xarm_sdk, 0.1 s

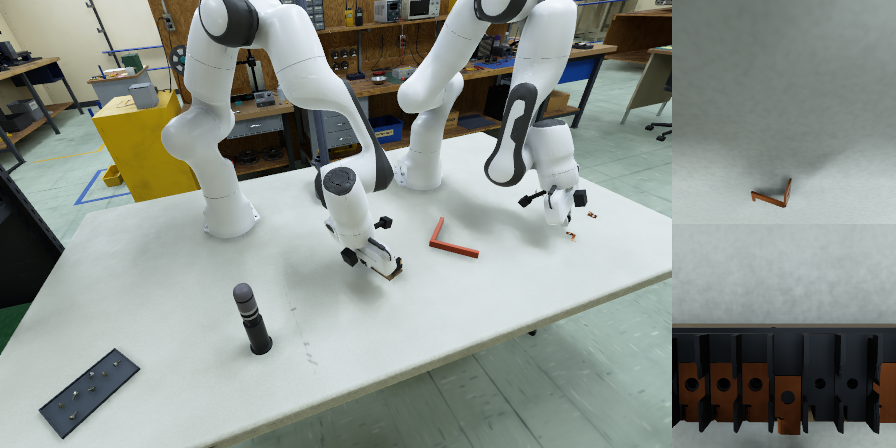R 428 -27 795, -11 24 -97, 92 38 -1, 6. L 498 557 806, 37 21 -91, -50 87 0, 13. Camera 993 -253 1360, -78 21 -59, 31 95 -7
right.set_servo_cartesian([427.5, -26.6, 794.7, -179.1, -15.1, 112.2])
right.set_gripper_position(64)
left.set_servo_cartesian([498.1, 556.5, 806.0, -179.9, 25.0, -150.0])
left.set_gripper_position(141)

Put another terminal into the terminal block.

right.set_servo_cartesian([427.4, -24.1, 799.1, -179.8, -4.8, 112.3])
right.set_gripper_position(85)
left.set_servo_cartesian([498.0, 556.7, 806.1, -179.9, 25.0, -150.0])
